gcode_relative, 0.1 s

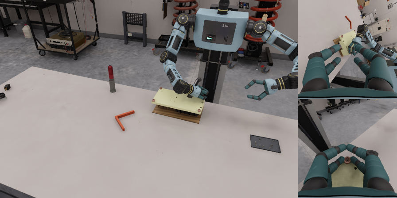R 375 1 125, -63 62 -47, 71 71 0, 0, tips 18 -10 128, 19 5 127, -19 15 130, -19 -15 130. L 483 231 260, 16 -89 -42, -42 -45 79, 33, tips 18 25 131, 19 -25 131, -19 -25 131, -19 25 131. Base. Camera 1591 69 929, -76 -28 -59, -35 94 0

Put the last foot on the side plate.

T1 G91 G1 X0.3 Y0.0 Z-1.1
T2 G91 G1 X0.0 Y0.0 Z0.0 A0.0 B0.0 C0.0 S33.2
